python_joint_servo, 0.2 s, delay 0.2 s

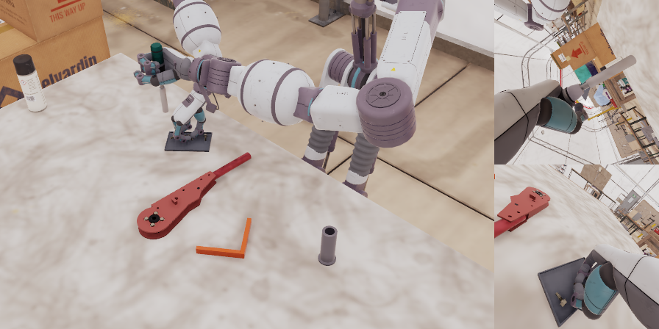R joints 46 70 -86 126 2 -64 99, 429 -314 762, 0 0 -100, 97 -24 0, 0, tips 24 49 132, 27 68 134, 8 56 78. L joints 87 28 -96 112 -44 -22 31, 651 -239 1162, 88 -48 0, 48 87 -9, 0, tips 47 -76 128, 30 -50 81, 7 -50 80. Torso joints 547. Base. Camera 1337 900 1970, -52 -54 -66, -70 71 -3
right.servo_j([0.800, 1.230, -1.497, 2.199, 0.030, -1.114, 1.726])
right.gripper.move(0.000)
right.move_thumb(0.024, 0.049, 0.132)
right.move_index(0.027, 0.068, 0.134)
right.move_middle(0.008, 0.056, 0.078)
left.servo_j([1.514, 0.486, -1.678, 1.947, -0.761, -0.391, 0.545])
left.gripper.move(0.000)
left.move_thumb(0.047, -0.076, 0.128)
left.move_index(0.030, -0.050, 0.081)
left.move_middle(0.007, -0.050, 0.080)
torso.move(0.547)
base.move(0.000, 0.000, 0.000)

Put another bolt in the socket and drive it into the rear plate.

right.servo_j([0.523, 1.208, -1.180, 2.196, 0.037, -1.118, 1.610])
right.move_thumb(0.025, 0.051, 0.132)
right.move_index(0.027, 0.066, 0.134)
right.move_middle(0.008, 0.055, 0.081)
left.servo_j([1.520, 0.486, -1.681, 1.946, -0.752, -0.390, 0.546])
left.move_thumb(0.046, -0.079, 0.127)
left.move_index(0.032, -0.058, 0.074)
left.move_middle(0.008, -0.053, 0.077)
